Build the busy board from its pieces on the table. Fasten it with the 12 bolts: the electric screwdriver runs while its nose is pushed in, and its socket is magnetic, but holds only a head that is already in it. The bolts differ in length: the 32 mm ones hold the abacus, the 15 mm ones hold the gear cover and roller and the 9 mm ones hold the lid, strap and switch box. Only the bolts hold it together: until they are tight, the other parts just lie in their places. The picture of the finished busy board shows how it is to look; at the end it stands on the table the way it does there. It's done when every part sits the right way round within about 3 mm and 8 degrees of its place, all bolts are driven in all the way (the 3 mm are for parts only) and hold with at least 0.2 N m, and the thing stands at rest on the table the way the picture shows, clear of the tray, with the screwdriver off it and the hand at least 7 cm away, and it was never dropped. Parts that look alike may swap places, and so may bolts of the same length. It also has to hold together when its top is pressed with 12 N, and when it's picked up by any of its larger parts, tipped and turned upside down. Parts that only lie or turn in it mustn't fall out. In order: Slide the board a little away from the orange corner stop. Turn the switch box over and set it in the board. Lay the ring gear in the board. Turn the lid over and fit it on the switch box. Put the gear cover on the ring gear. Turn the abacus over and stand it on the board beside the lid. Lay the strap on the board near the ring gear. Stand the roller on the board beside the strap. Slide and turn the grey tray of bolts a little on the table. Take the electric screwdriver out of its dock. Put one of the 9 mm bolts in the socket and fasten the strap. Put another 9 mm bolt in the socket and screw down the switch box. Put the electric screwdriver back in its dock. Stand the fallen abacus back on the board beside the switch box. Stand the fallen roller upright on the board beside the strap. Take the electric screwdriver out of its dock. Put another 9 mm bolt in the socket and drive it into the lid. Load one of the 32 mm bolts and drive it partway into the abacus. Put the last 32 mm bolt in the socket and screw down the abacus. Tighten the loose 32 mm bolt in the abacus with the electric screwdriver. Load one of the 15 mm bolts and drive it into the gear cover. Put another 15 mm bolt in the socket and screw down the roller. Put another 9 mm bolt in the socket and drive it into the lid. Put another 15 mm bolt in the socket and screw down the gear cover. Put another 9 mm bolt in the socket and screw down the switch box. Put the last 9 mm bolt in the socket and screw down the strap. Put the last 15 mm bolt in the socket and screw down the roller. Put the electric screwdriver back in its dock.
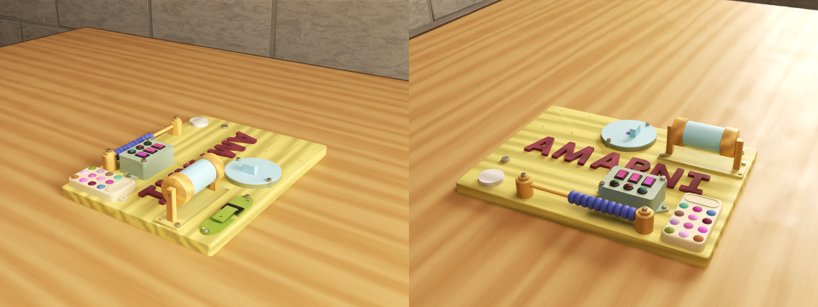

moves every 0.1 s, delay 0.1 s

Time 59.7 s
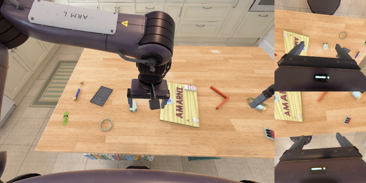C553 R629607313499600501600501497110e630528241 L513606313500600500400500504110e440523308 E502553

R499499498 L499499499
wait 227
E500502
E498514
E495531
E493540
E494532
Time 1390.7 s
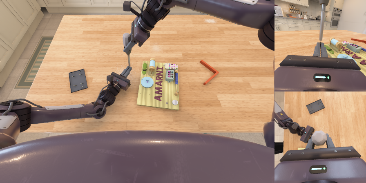C562 R490606364441581499500501600034e584541311 L493641365550500587587501450003e405598278 E500562

R501502498
R501504499
R501505499
R501505498
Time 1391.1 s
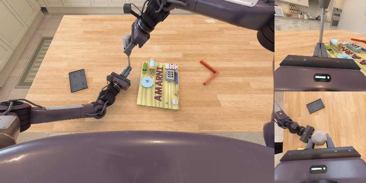C562 R490608364441581499500501600034e585542311 L493641365550500587587501450003e404598278 E500562

R501506498
R501506498
R501506498 L501495500
R501503498
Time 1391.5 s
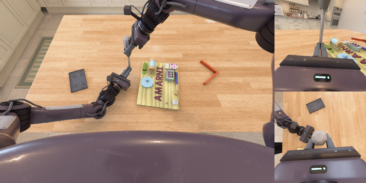C562 R490609364441580499500501600034e584542311 L493642365550501587587501450003e404598278 E500562

R501499498 L500495500502500499509
R501497498 L500496499502500499497
R501497498500500499500 L500497499501500500500
R501497498
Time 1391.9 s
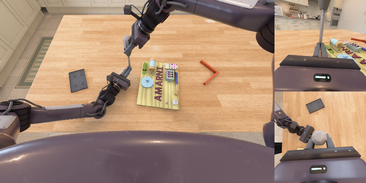C562 R490609364440580500500500600034e585542311 L493641365550500587587501450003e404598278 E500562

L500499499500500500509
R501499498
hold
R500498498
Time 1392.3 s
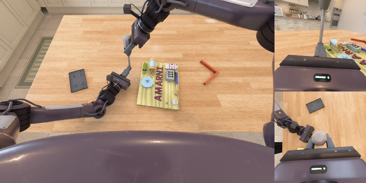C562 R490608364441581500500500600034e584542311 L493641365550500587587501450000e404598279 E500562

hold
hold
hold
hold
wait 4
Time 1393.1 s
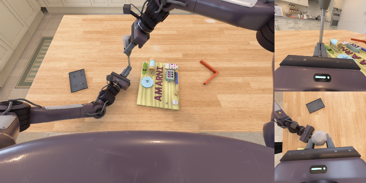C562 R490608364441581499500501600034e584542311 L493641365550500587587501450002e404598279 E500562

hold
hold
hold
L500499499500500500514
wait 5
